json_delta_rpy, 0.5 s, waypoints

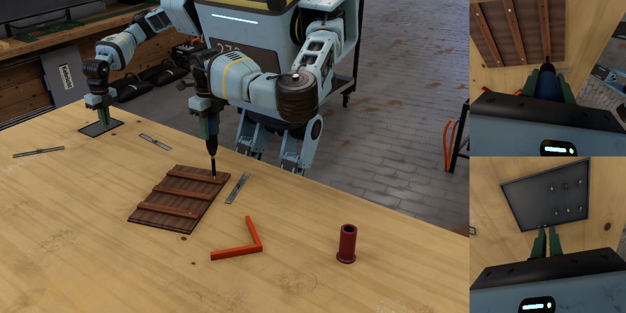R 288 -514 40, 1 0 -100, -100 -1 -1, 8. L 322 48 181, -1 0 -100, -100 -1 1, 35. Base. Camera 1262 930 836, -66 -56 -50, -63 78 -3

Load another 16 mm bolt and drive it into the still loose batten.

{"right": {"rotation": {"roll": 0.0, "pitch": 0.1, "yaw": 0.1}, "grip": 0.08}, "left": {"position": {"x": -3.9, "y": 1.0, "z": -0.1}, "rotation": {"roll": 0.1, "pitch": -0.2, "yaw": 0.0}, "grip": 0.00}}
